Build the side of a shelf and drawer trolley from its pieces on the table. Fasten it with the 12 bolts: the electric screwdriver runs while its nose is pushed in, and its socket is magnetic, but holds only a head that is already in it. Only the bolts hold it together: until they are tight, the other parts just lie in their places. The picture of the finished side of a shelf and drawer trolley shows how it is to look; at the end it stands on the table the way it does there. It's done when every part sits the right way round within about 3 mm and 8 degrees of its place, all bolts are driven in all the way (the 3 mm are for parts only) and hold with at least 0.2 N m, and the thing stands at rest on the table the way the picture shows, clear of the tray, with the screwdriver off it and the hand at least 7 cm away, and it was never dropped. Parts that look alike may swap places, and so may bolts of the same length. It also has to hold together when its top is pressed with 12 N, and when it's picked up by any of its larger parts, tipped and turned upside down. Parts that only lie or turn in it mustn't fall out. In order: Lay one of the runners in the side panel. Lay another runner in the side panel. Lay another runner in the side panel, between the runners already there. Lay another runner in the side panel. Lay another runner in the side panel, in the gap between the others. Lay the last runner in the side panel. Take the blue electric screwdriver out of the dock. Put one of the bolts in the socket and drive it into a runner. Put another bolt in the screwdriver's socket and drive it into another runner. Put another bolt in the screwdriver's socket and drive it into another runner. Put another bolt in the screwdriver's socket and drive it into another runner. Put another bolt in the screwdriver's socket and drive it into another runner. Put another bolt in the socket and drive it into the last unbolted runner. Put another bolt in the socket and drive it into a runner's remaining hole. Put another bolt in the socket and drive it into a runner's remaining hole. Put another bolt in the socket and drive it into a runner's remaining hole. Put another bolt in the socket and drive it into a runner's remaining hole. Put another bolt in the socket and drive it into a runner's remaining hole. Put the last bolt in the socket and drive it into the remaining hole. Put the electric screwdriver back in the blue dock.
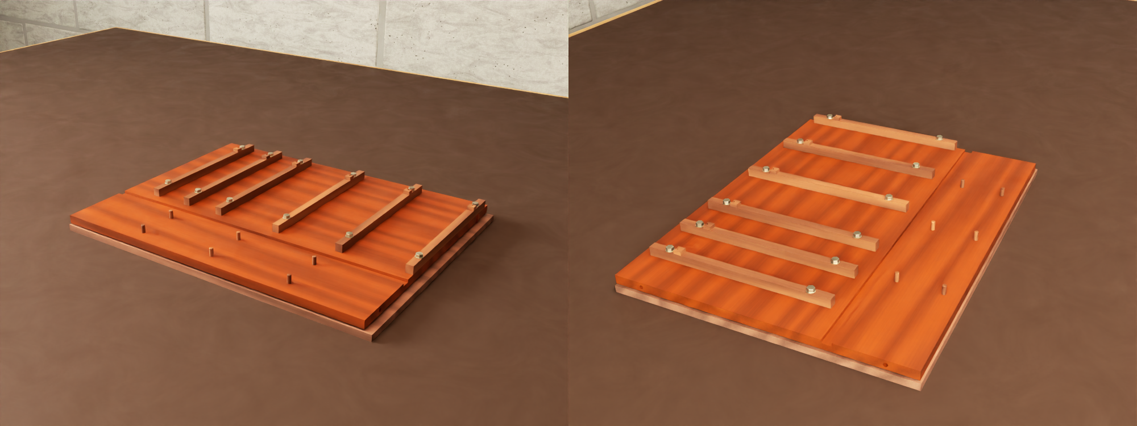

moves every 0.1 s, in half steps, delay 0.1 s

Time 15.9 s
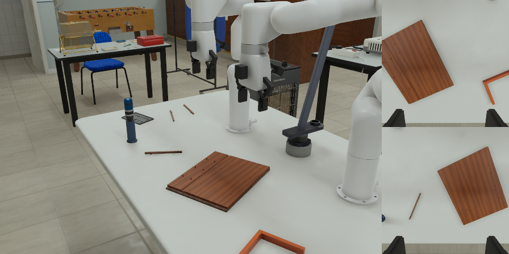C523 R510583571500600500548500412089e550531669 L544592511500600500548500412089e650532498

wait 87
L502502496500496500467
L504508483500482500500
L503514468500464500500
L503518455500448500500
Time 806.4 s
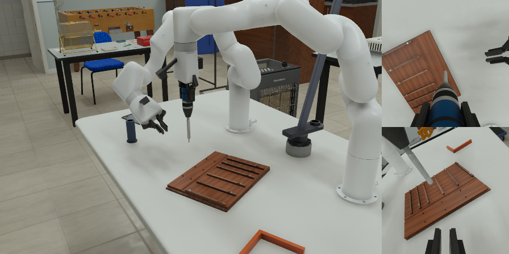C523 R470635576563550441423544454010e513543637 L497596552500600501452499588037e596539517

R477502555550536478500 L600514495
R478504554547538477500 L600512495
R477504555545540479500 L603514499
R478502554542540479500 L600514502
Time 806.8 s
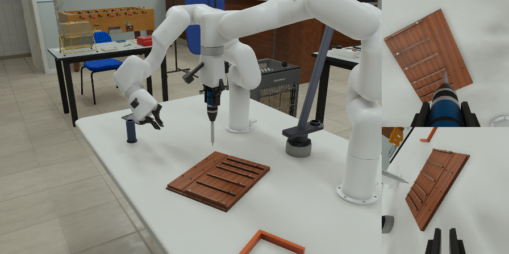C523 R464636588557560444425566496010e516540639 L519600551500600500452499588037e617531513

R477500555542542479500 L603518502
R477502558544546480500 L603520499
R481504557541546480500 L600522495
R482508556539546481500 L595520493
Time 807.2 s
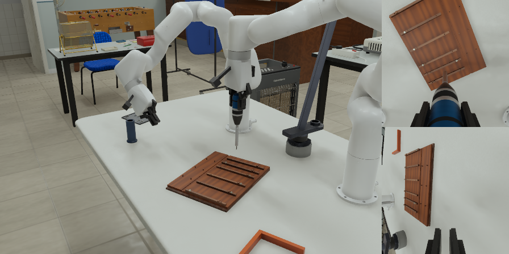C523 R460636600549569447443571540010e520538641 L541605551499600500452500588037e637529510

R482508558539548481500 L591520494
R481506554538548483500 L578532498
R481506554534550484500 L557546498
R480502555534552484500 L531546499
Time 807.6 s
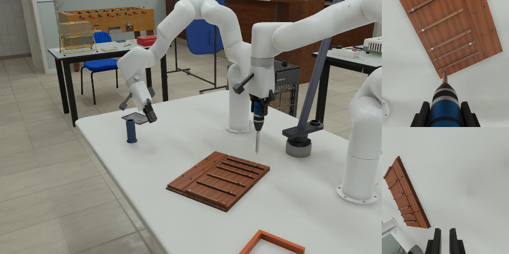C523 R455638613540578451478560577010e523536644 L560613550500600500452500588037e656533505

R480502555532552485500 L504532502
R480504553532554485500 L500516503
R477504555531556486500 L501504502
R478504557528556486500
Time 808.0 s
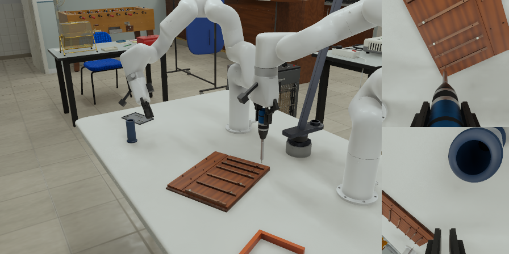C523 R451639624532584455513543589010e525535645 L561618550500600500452500588037e656533506

R476504561526558487500
R472502556525558489500
R473504554523558487500
R473502554522560489500
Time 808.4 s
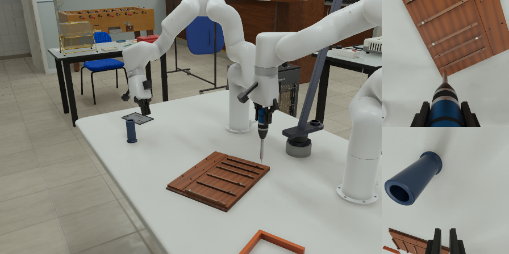C523 R446640636522589460553523581010e526534647 L561617550500600500452500588037e656533506

R475500557520562490500
R478500557519562491500
R481504557517560493500e503500497
R479504558516562494500
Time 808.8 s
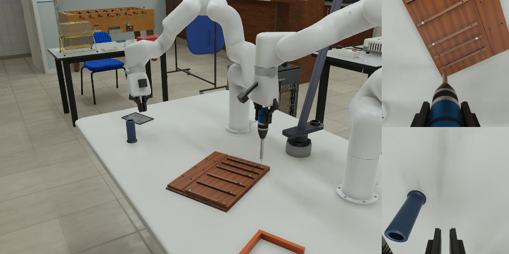C523 R441640648512593465585508552010e527534648 L561617550500600500452500588037e656533506

R478504554514562495500
R478502554512564495500
R478502554510562496500
R478504557509564498500
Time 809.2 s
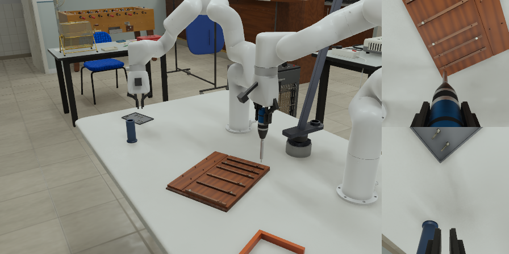C523 R436640661500596472600501502010e527534648 L561617550500600500452500588037e656533506

R478506557506564498500
R477504558504564499500
R478512560504562499500
R480532555503554500500
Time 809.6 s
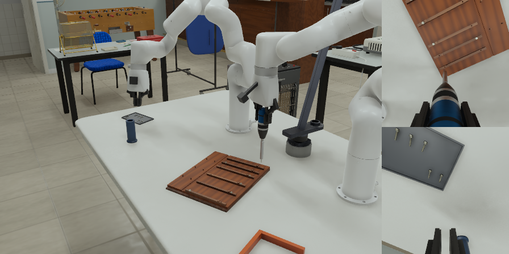C523 R432642674490597478590500456010e524535647 L561617550500600500452500588037e656533506

R483558547501542502500
R488580535500524503500
R493584522500510503500
R496566511
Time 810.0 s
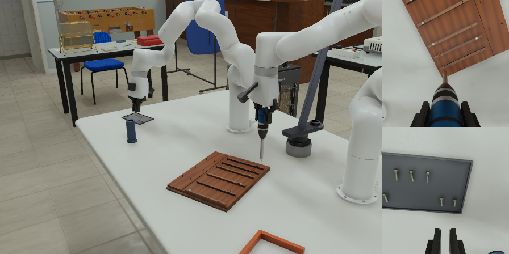C523 R429657681485597480579500438010e513541645 L561617550500600500452500588037e656533505

R497540508
R500518503
hold
R500500500
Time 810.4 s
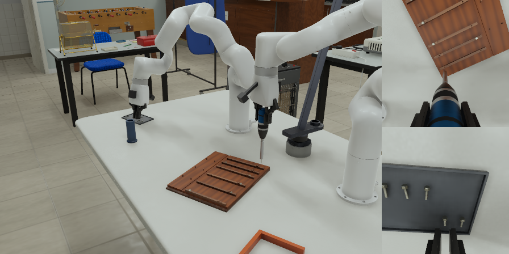C523 R429662683485597481579500438010e509544645 L561617550500600500452500588037e656533506

hold
hold
hold
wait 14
L497502497
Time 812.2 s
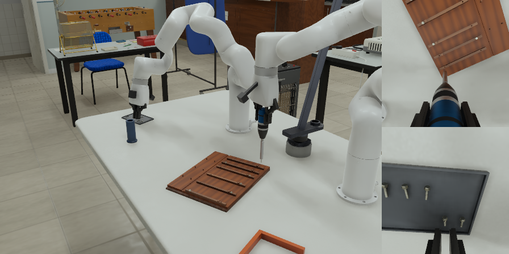C523 R429662683484597481579501438010e510544645 L561617550500600500452500588037e656533506

L493508492500500503500
L493512492
L497510497
L499508498
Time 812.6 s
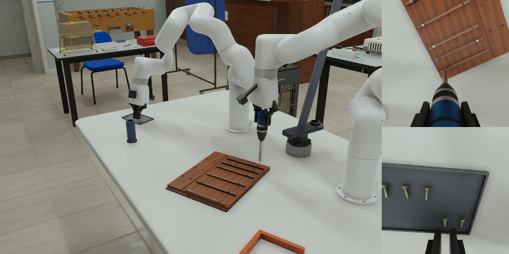C523 R429662683484597481579501438010e510544645 L560619549499600500452499588037e656533506

hold
L500500500
hold
hold
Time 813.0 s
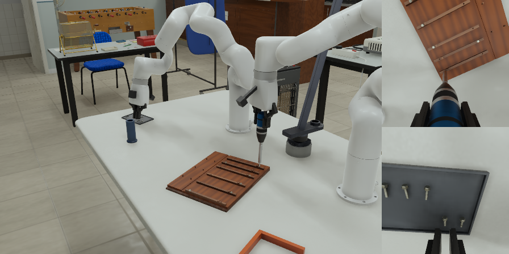C523 R429662683484597481579501438010e510544645 L560621549499600500452499588037e655533506

hold
L500498500
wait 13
L500500500
L500502500
L500504500
L500502500
L500502500
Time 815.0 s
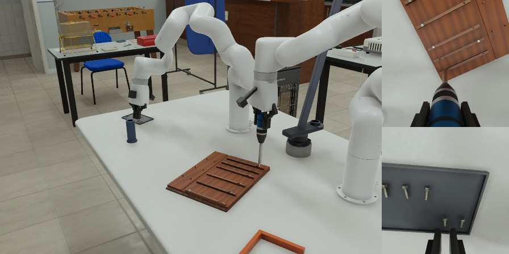C523 R429662683484597481579501438010e510544645 L560621549499600500452499588037e655533506

L500502500
L500504500
L500498500
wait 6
L500500500
L500504500
L500508500
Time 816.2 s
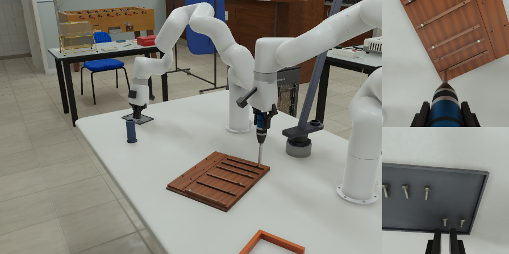C523 R429662683484597481579501438010e510544645 L560621549499600500452499588037e655533506

L500498500
hold
hold
hold
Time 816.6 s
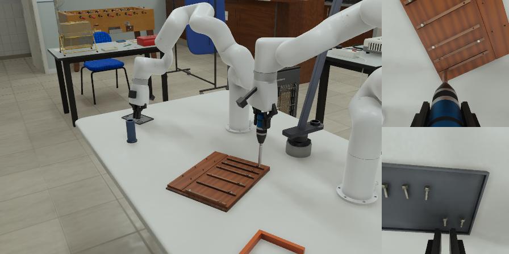C523 R429662683484597481579501438010e510544645 L560621549499600500452500588037e655533506

hold
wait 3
L500494500
L500492500
L497492503500500500500
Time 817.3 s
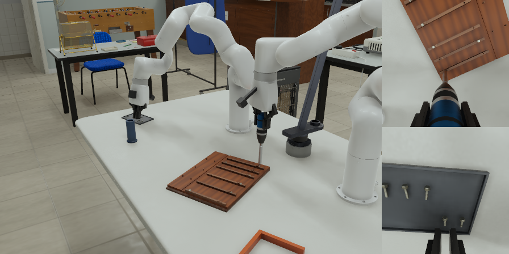C523 R429662683484597481579501438010e510544645 L560621549499600500452500588037e655533506

L497496503499500498500
hold
hold
hold
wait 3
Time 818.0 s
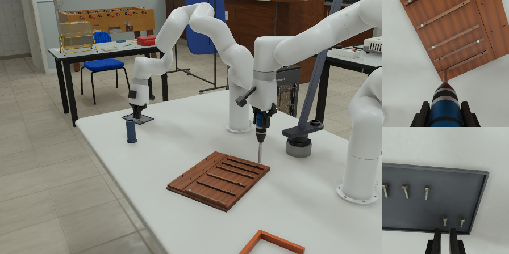C523 R429662683484597481579501438010e510544645 L559621549499600499452500588037e654532506

hold
hold
hold
hold
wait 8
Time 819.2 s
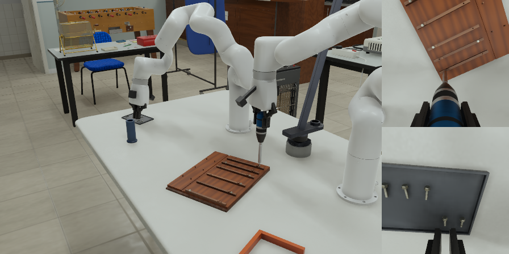C523 R429662683484597481579501438010e510544645 L559621549499600499452500588037e654532506

L500500500
L500502500
L500502500
L500502500
L500502500
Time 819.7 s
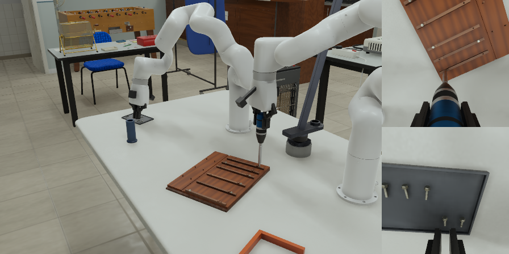C523 R429662683484597481579501438010e510544645 L559621549499600499452500588037e654532506

L500502500
L500498500
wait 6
L500500500
L500504500
L500508500
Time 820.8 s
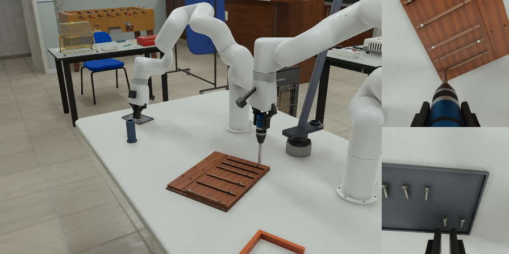C523 R429662683484597481579501438010e510544645 L559621549500600499452500588037e654532506

L500498500
hold
hold
hold
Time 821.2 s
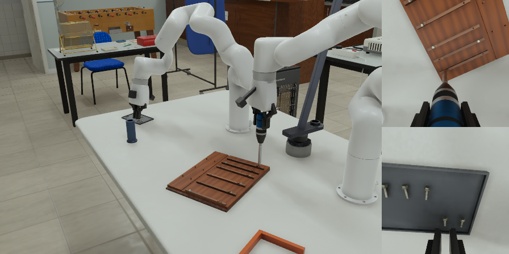C523 R429662683484597481579501438010e510544645 L559621549500600499452500588037e654532506

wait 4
L500494500
L500492500
L500492503500500500500
L501496504499500498500
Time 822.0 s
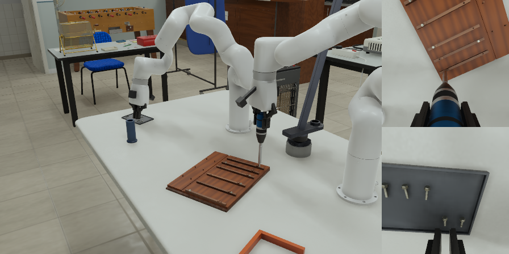C523 R429662683484597481579501438010e510544645 L559621549499600499452500588037e654532506

hold
hold
hold
hold
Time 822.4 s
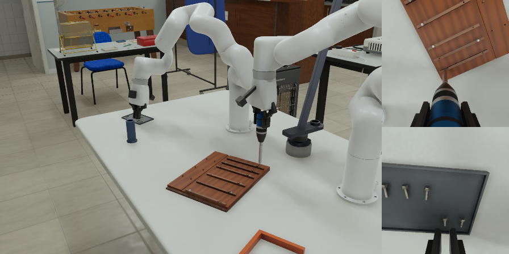C523 R429662683484597481579501438010e510544645 L560621550500600499452501588037e654532507

hold
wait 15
L502498499
L504498499500500503500
hold
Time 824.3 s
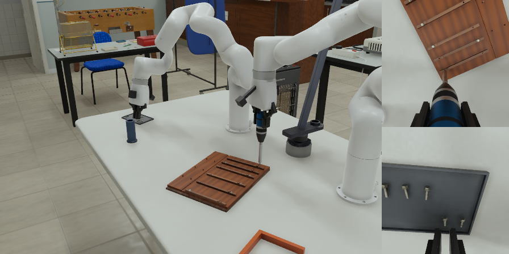C523 R429662683484597481579501438010e510544645 L560621550500600499452501588037e654532507

hold
hold
hold
Le502500509
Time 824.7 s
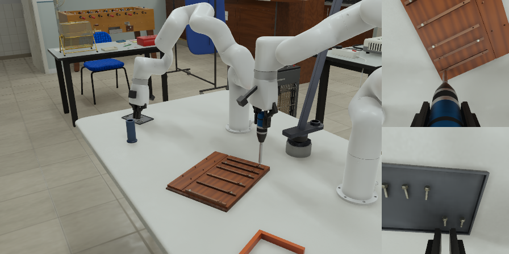C523 R429662683484597481579501438010e510544645 L560621550499600499452500588037e655533506

hold
hold
hold
hold
hold
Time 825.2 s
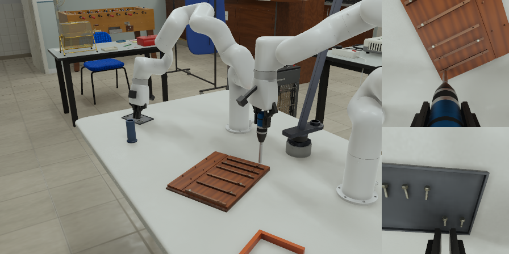C523 R429662683484597481579501438010e510544645 L560621550499600499452501588037e655533507

hold
hold
hold
hold
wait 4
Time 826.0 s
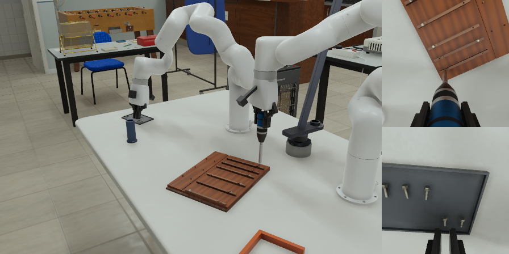C523 R429662683484597481579501438010e510544645 L560621550499600499452501588037e655533507

hold
hold
L500500500
L500502500
L500502500
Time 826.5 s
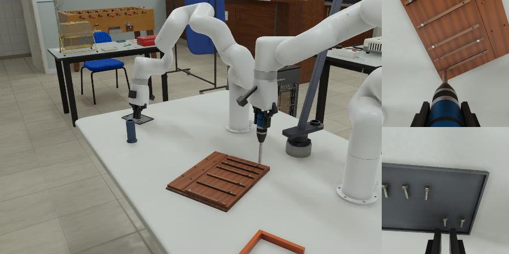C523 R429662683484597481579501438010e510544645 L560621550499600499452500588037e655533507

L500502500
hold
L500502500
L500502500
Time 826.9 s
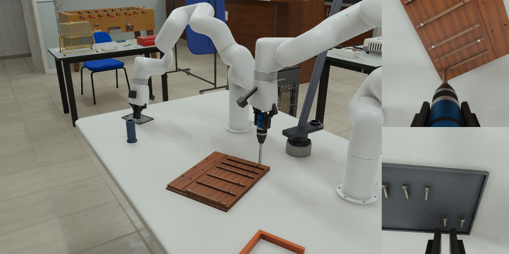C523 R429662683484597481579501438010e510544645 L560622550499600499452500588037e655533507

L500504500
L500502500
L500502500
L500502500
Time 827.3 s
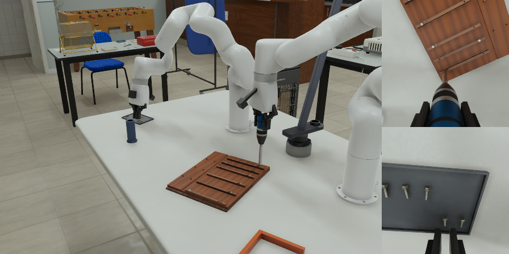C523 R429662683484597481579501438010e510544645 L560623550499600499452500588037e655533507

L500502500
L500502500
L500502500
hold
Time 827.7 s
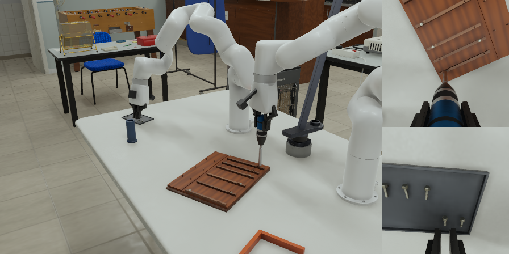C523 R429662683484597481579501438010e510544645 L560624550499600499452500588037e654533508

L500498500
hold
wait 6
L502500499
L503502497
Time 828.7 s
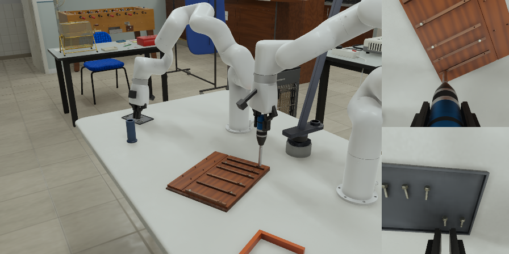C523 R429662683484597481579501438010e510544645 L560624550499600499452500588037e654533508

L504502499
L504506499
L504508499
L504510499
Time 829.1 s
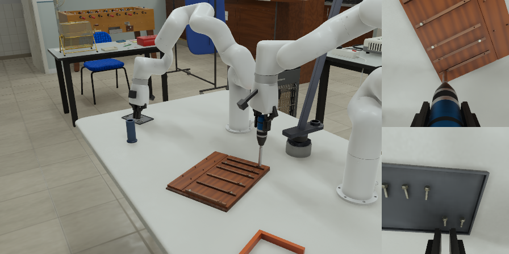C523 R429662683484597481579501438010e510544645 L560624550498600499452500588037e655533507

L504510499
L504510499
L503510497
hold
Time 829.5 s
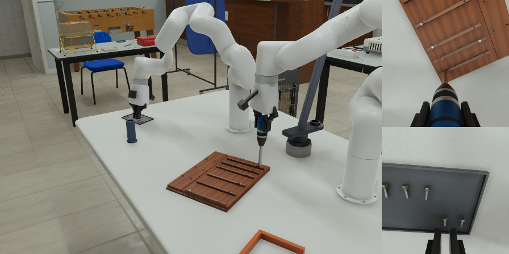C523 R429662683484597481579501438010e510544645 L560624550498600499452500588037e655533507

hold
hold
hold
L504510499
